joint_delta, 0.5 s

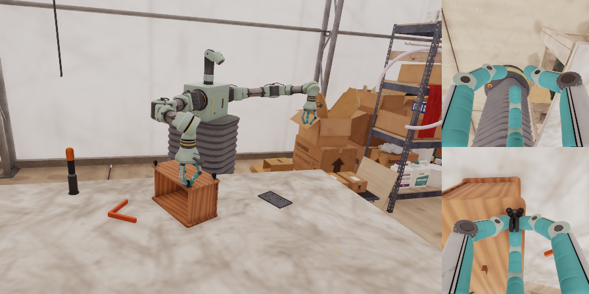R joints 105 80 -106 57 -123 110 -97, 375 -710 193, -1 0 -100, -79 -62 0, 8, tips 0 -15 145, 10 6 144, -9 5 144. L joints 95 54 -82 62 -138 127 -48, 557 485 254, 0 0 -100, 98 -19 0, 27, tips 0 21 146, 18 -11 146, -18 -11 146. Torso joints 347. Base. Camera 996 -1610 705, -45 84 -31, 87 49 6

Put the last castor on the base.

R518499500499481524487492t500503499i496497498m502499499 L500500500500500500500501t500500500i500500500m500500500 B500500500
